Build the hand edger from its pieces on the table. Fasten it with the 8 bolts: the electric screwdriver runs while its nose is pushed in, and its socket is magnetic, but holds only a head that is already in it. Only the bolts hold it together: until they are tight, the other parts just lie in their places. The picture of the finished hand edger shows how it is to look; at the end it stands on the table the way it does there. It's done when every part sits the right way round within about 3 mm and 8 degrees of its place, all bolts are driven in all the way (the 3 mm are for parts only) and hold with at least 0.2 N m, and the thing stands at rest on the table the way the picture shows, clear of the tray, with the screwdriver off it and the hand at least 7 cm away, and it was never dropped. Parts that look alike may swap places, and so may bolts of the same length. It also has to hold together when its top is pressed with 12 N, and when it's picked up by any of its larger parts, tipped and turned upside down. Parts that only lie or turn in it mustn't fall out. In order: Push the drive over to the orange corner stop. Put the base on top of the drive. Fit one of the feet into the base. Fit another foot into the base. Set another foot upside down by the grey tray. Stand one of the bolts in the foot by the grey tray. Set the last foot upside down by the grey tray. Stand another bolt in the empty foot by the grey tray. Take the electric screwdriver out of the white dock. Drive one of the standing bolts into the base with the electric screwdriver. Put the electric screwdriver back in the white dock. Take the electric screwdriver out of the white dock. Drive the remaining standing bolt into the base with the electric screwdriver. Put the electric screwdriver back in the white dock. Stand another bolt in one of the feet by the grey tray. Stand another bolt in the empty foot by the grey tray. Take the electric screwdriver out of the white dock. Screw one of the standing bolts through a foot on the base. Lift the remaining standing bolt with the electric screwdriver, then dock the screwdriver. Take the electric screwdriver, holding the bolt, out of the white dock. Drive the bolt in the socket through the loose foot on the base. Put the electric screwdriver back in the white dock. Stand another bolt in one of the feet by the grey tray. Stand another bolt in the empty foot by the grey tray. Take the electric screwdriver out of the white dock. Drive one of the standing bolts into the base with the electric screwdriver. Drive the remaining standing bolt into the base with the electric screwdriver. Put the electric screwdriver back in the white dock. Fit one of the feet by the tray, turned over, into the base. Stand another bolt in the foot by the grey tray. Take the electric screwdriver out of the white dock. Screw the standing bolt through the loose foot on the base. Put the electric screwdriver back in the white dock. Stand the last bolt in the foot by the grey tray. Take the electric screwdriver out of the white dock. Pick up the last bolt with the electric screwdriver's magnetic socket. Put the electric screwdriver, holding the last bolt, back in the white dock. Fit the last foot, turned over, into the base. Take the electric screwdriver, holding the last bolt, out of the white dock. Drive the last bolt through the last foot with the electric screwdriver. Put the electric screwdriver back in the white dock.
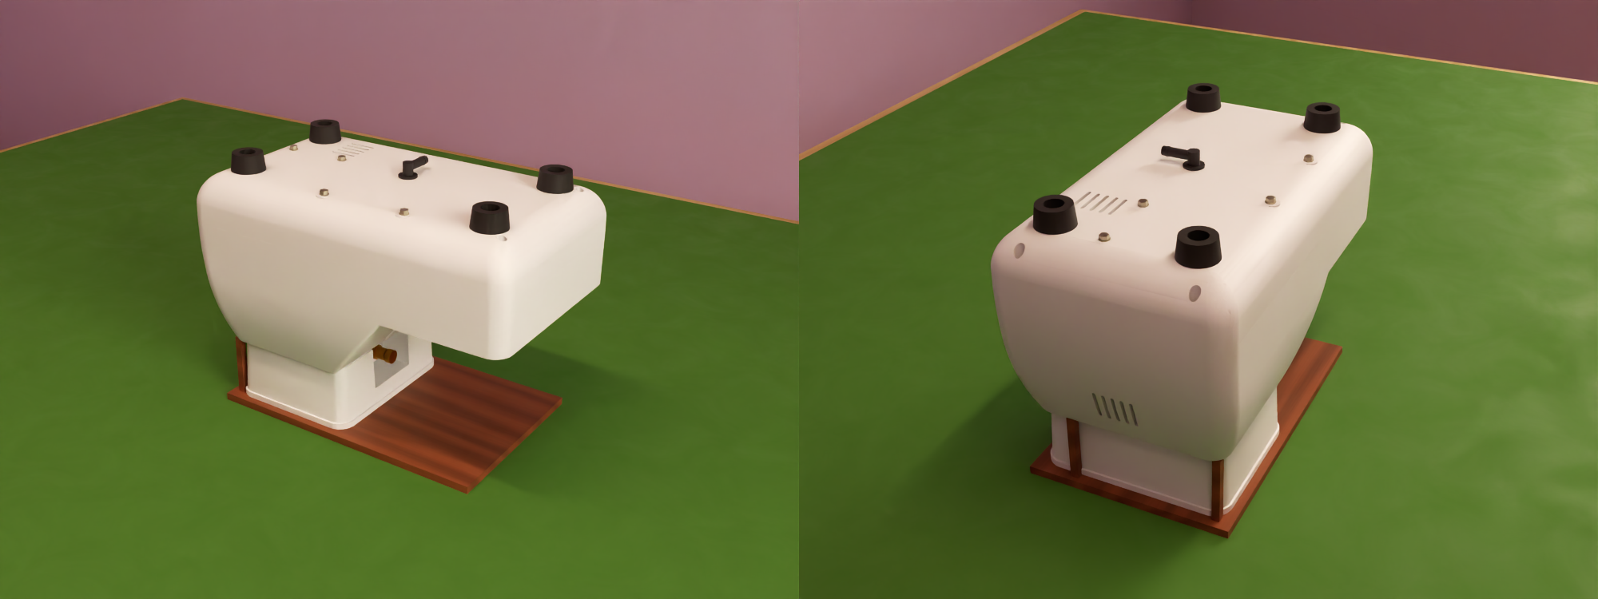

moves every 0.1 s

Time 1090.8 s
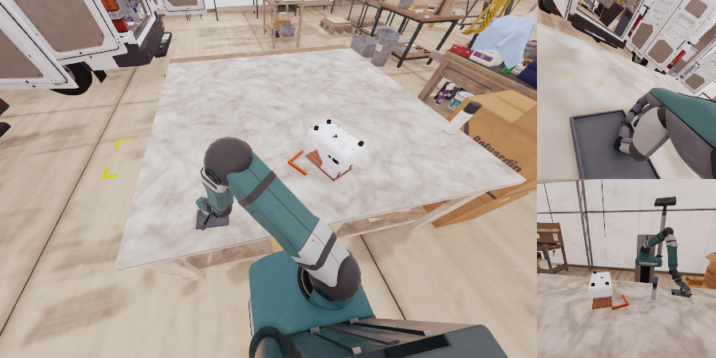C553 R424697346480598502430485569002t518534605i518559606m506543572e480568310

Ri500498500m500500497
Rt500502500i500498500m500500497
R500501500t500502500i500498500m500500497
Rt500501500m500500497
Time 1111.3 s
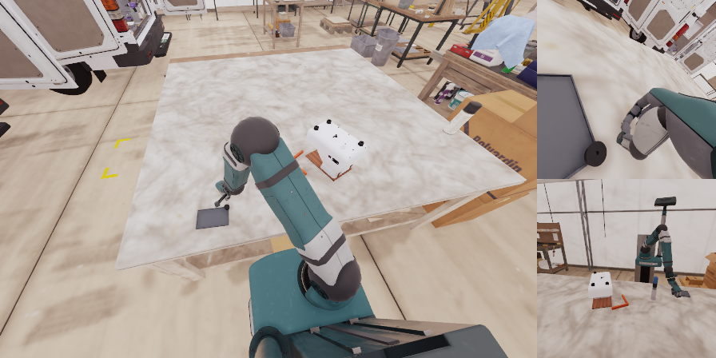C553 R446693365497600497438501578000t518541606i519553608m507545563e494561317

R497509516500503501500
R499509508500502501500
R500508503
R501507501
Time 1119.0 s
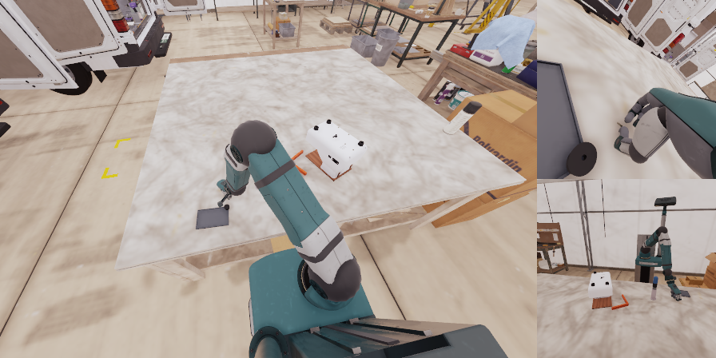C553 R446698371497600504436495576003t518534607i518560608m507543574e492566321

hold
hold
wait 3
R500501500
hold
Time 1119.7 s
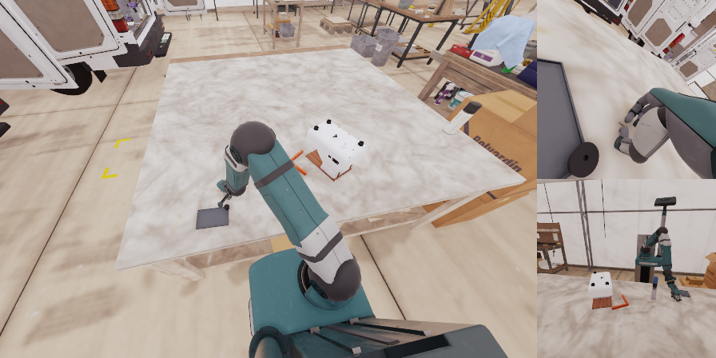C553 R445698371497600504436495576003t518534607i518560608m507543574e492567322

R500501500
R500502500
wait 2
Rt499502500i500498500
Rt500502499i500498499
Rt500504498i500496498m500500498
Rt501504498i501496498m500500497
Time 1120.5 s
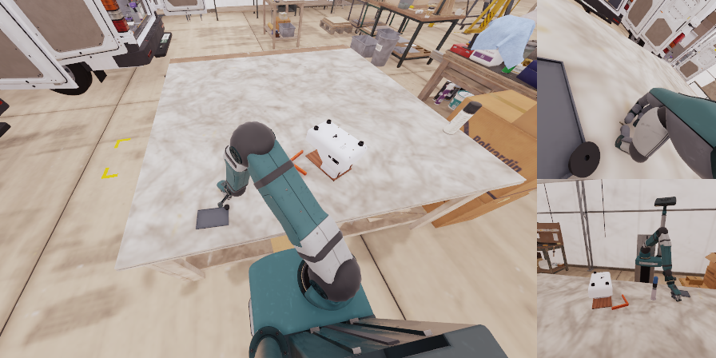C553 R445699371497600504436495576000t518537605i519557607m507543573e492567322

Rm500500497
Rt500502500m500500497
Rm500500497
Rm500500497
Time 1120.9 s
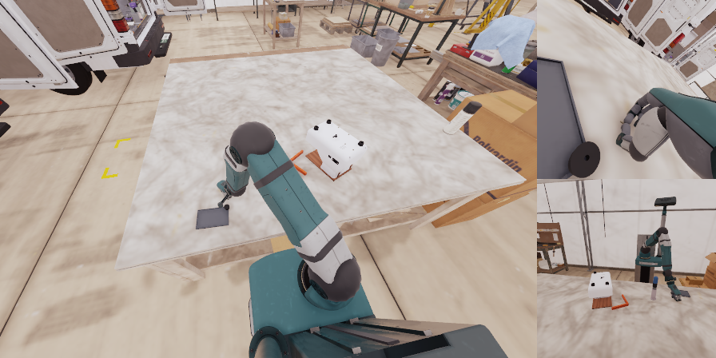C553 R445699371497600504436495576000t518539605i519555606m507543569e492567322

R501501500t500502500i500498500m500500497
Rm500500497
Rm500500497
R500501500m500501498
hold
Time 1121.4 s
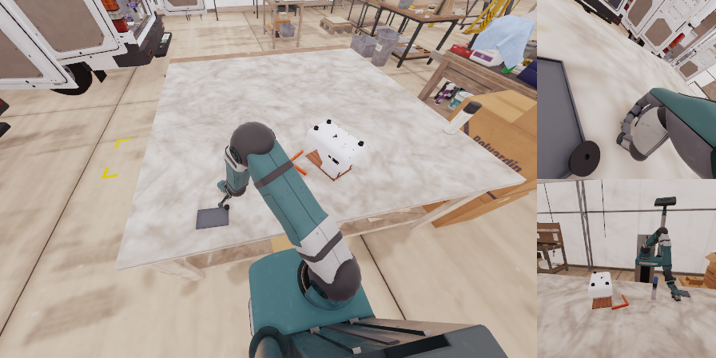C553 R445699371497600504436495576000t518540605i519554606m507544564e492567322

hold
Rm500500501
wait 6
R500500500
hold
hold
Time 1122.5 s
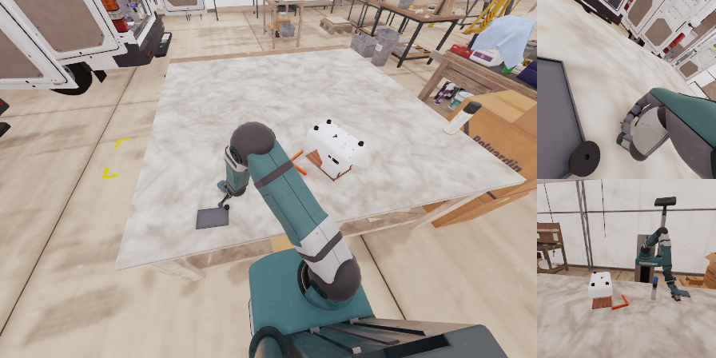C553 R446699371497600504436495576000t518540605i519554606m507544565e492567322

Rt500501500
Ri500498500
hold
hold
Rt500502500
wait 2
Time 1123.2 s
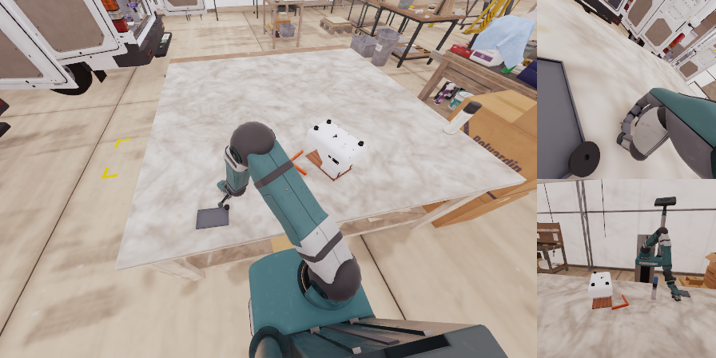C553 R445699371497600504436495576000t518540605i519554607m507544565e492567322

R500498500i500498499
R500495500
R500493500t500502499
R500493500
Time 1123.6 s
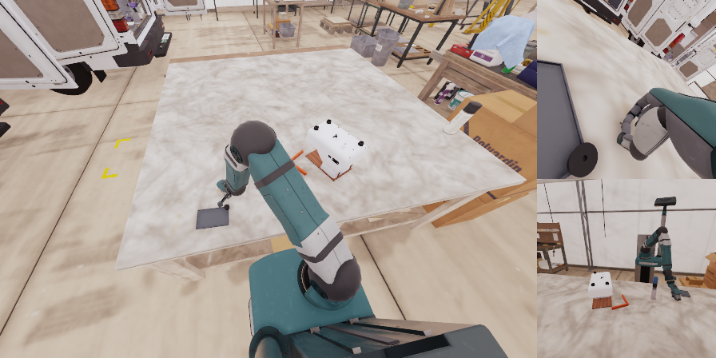C553 R445697371497600504436495576000t518541605i519554607m507544565e492566321

hold
hold
hold
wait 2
R500499500i500497498
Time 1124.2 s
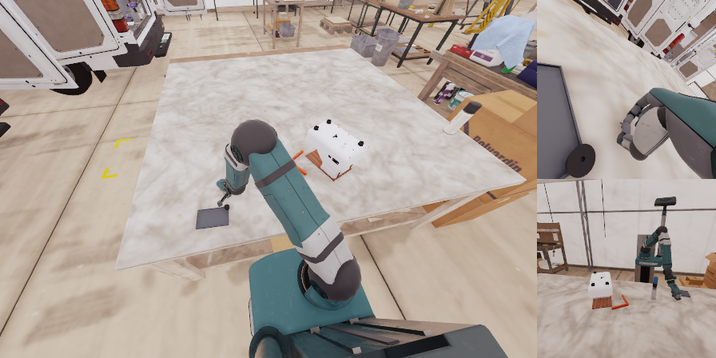C553 R445696371497600504436495576000t518541605i519554607m507544565e493565321

R501493499501499499500
R502487496501497498500
R504487489503493496500
R506491482504489494500
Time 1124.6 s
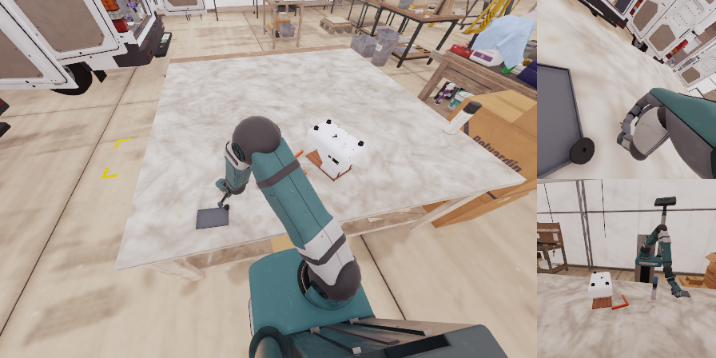C553 R447692368500600507430495571000t518541605i519554607m507544565e494561318

R507494478505487493500
R507495477506486493500
R506495478506485493500
R506496479505486493500
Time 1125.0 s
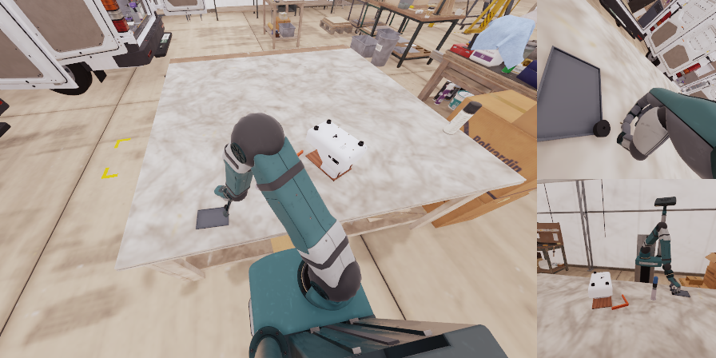C553 R450689359509598517416498554000t518541605i519554607m507544565e495557313

R506497483504489494500
R504497489503493496500
R502498494
R500500497500499500500
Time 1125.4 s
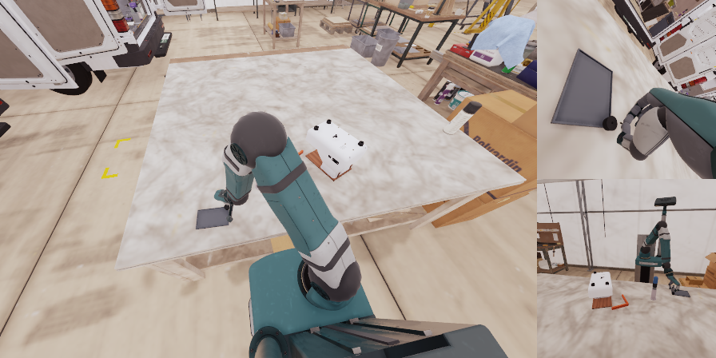C553 R452688354511597522411500546000t518541605i519554607m507544565e496554310

hold
R500500500
hold
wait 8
R500500500501498499500
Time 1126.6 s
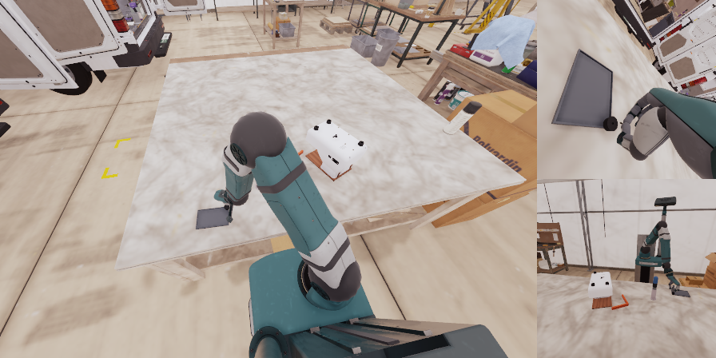C553 R452688354511597522411500546000t518541605i519554607m507544565e495554310

R499500500504495499500
R499500499507492499500
R499500498510489498500
R499500498511487497500
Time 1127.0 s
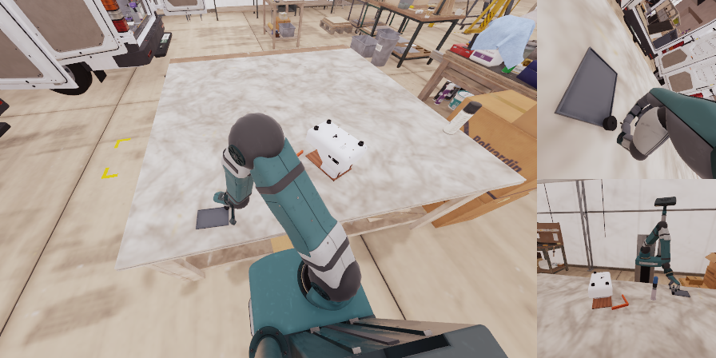C553 R451688354510593535406498533000t518541605i519554607m507544565e495555310

R499501498512487497500
R499501498513487497500t500501500
R500501498513488497500
R499501499513488497500
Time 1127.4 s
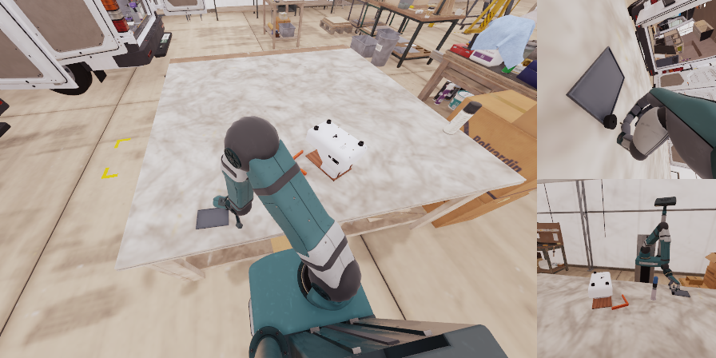C553 R451688354506584553401498514000t518541605i519554607m507544565e493556310

R499501498513488496500
R499502498514488496500
R499502498514489497500
R500502499515490498500
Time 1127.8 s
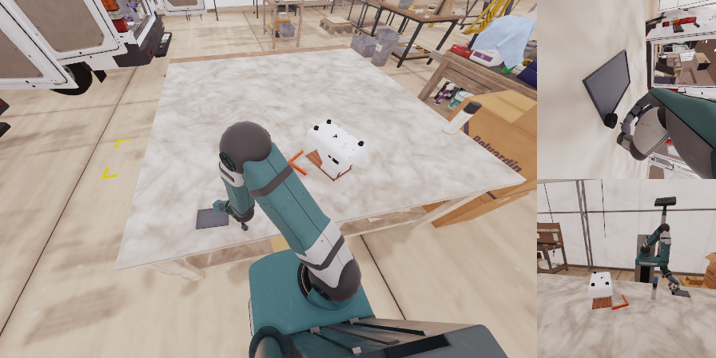C553 R450688354500571570400503497000t518541605i519554607m507544565e489560311

R500502498516490499500
R500502497516491499500
R500503497516492500500
R500503498516492500500
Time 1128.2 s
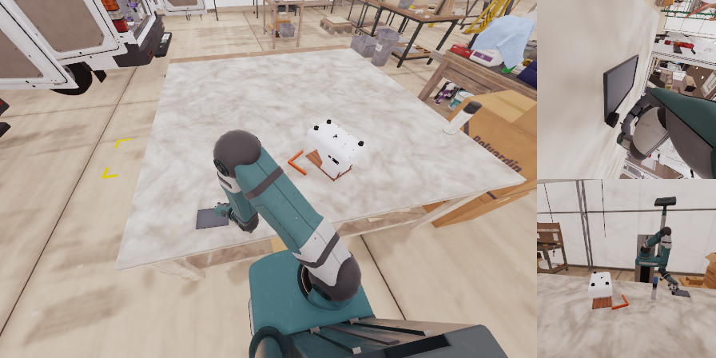C553 R449689354490552585401506485000t518541605i519554607m507544565e485566314

R499503498516493500500
R499502498514495500500
R500502499510496500500
R500502500506498500500
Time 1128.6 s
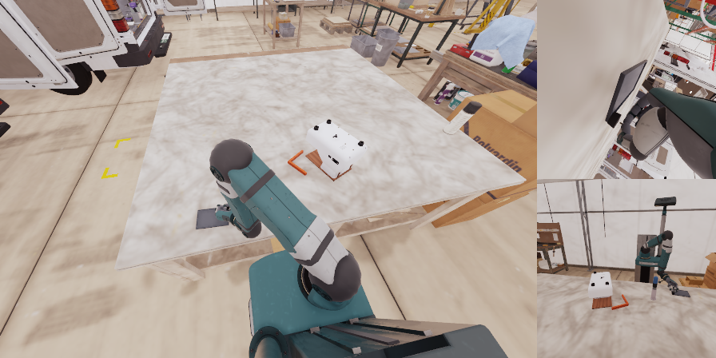C553 R449689353484538591403509479000t518541605i519554607m507544565e480574317

R500501500
hold
hold
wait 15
R500502500
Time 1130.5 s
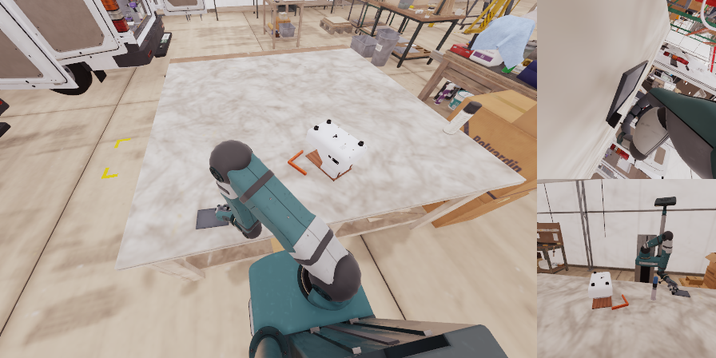C553 R449689353484536592403510479000t518541605i519554607m507544565e480575317

R500504500
hold
hold
hold
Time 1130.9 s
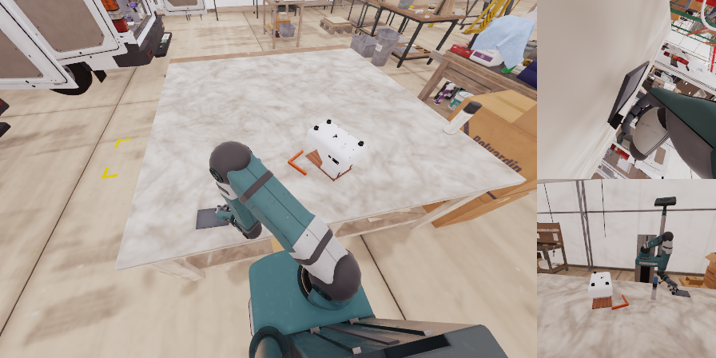C553 R449690353484536592403510479000t518541606i519554607m507544565e479576317

hold
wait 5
Ri501497498
hold
hold
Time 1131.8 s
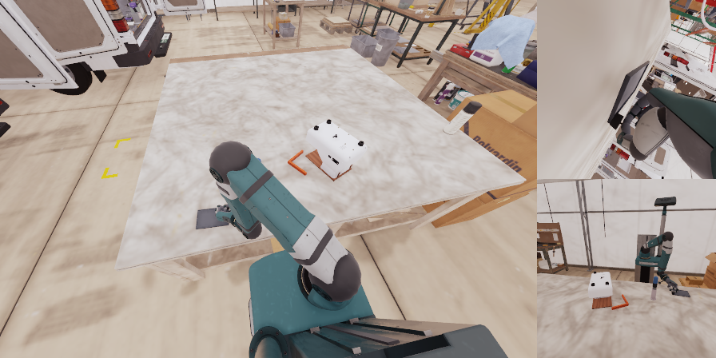C553 R449690353484536592403510479000t518541606i519554607m507544565e479576317

hold
hold
hold
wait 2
R501501500
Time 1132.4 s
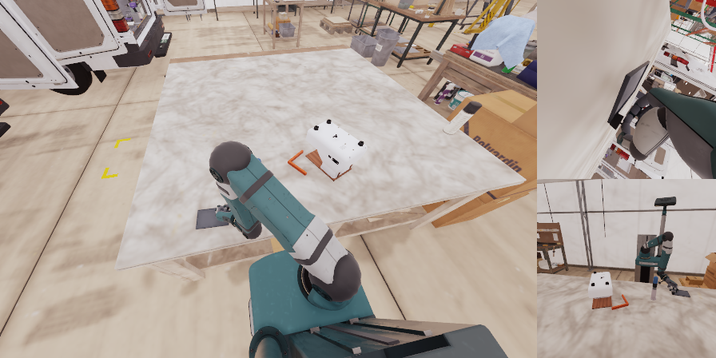C553 R449690353484536592403510479000t518541606i519554607m507544565e479576317

R501502500t501502499
R500502500
Ri500497498m500501499
Rt500503499m500501498
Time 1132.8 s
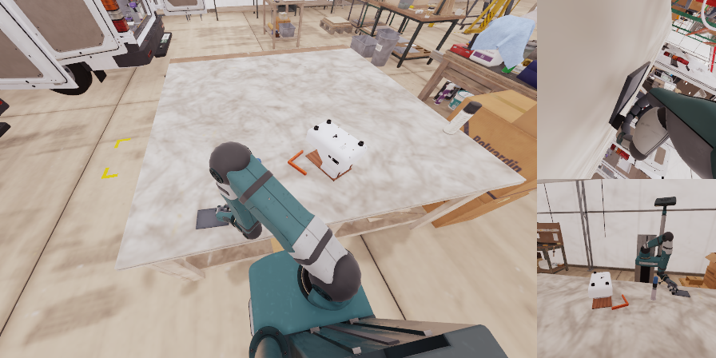C553 R449691353484536592403510479000t518540606i519553607m507545565e479577318

hold
hold
Rm500500499
R500499500
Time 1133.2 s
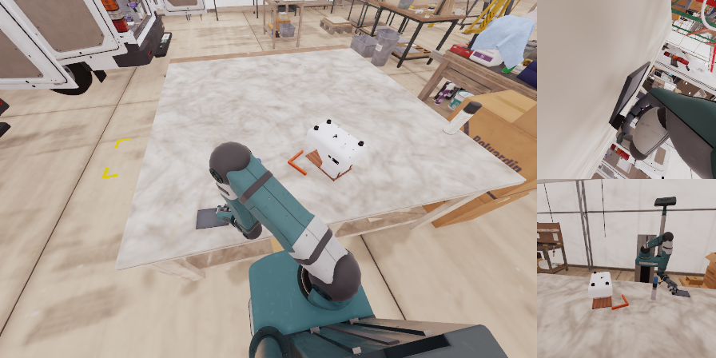C553 R449691353484536592403510479000t518541606i519554607m507545563e479577318

R500498500
hold
hold
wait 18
R500497500
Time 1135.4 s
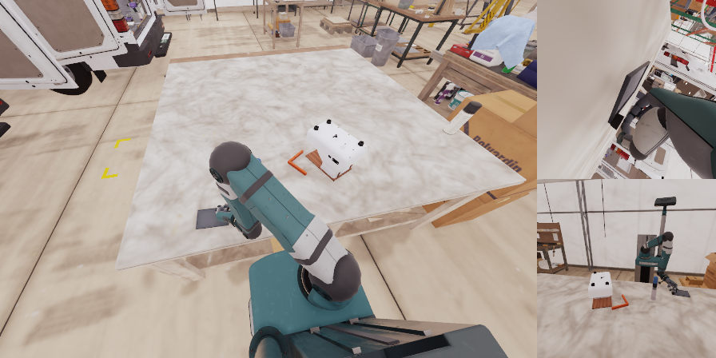C553 R449690353484536592403510479000t518541606i519554607m507545563e479577317

R500493500498501500500
R501492500495502501500t500503498
R501495500492504503500
R500497500488505504500
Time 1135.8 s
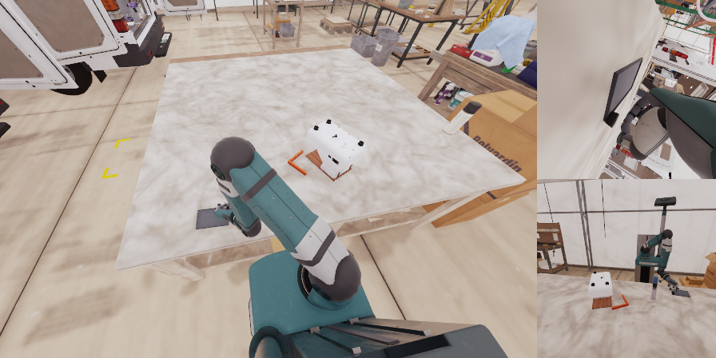C553 R449688353486544589402505482000t518541606i519554607m507545563e481572316

R499498500485507504500
R500497500484508505500i501497499
R500498500484508505500
R500498500484509504500
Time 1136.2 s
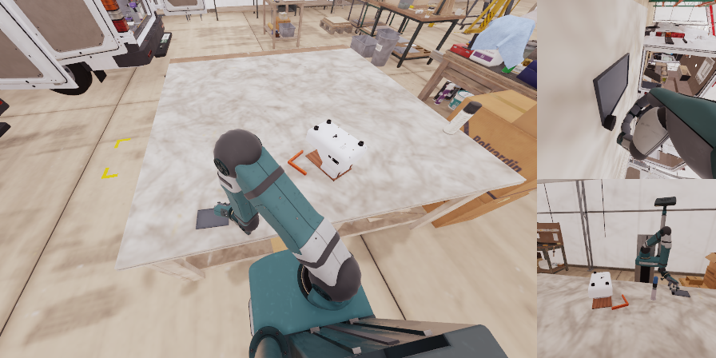C553 R449688353492563578400495494000t518541606i520553607m507545563e485566314

R500498500484509504500i500497498
R500497500484510505500
R500498500485510505500
R500498501485510504500
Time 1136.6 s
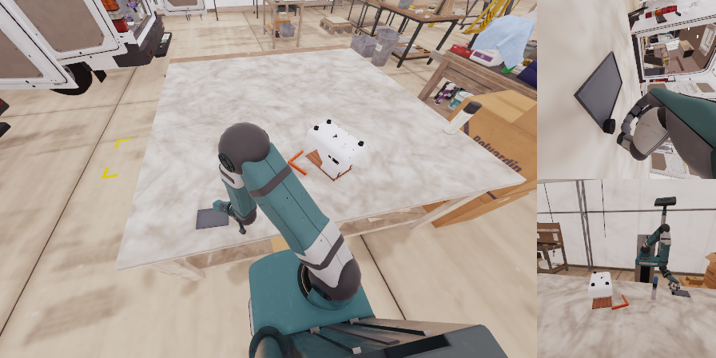C553 R449688352497579562401488511000t518541606i519553607m507545563e489560312

R500498501485511504500
R500498501485511504500
R500498501486511504500
R500499501486511503500
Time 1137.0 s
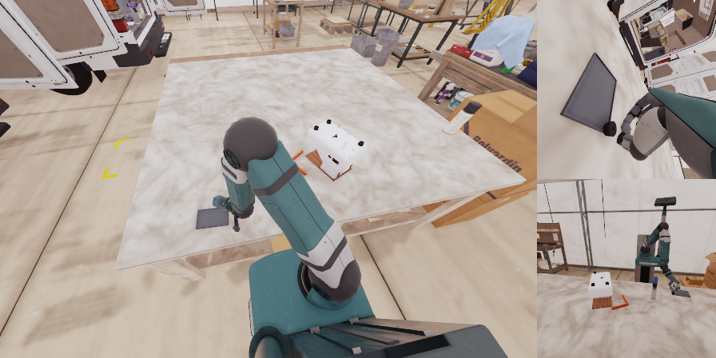C553 R450687352501590543405487530000t518541606i519553607m507545563e492557310

R500499500486512503500
R500499501486512504500
R501499501487513503500
R501500501487513503500
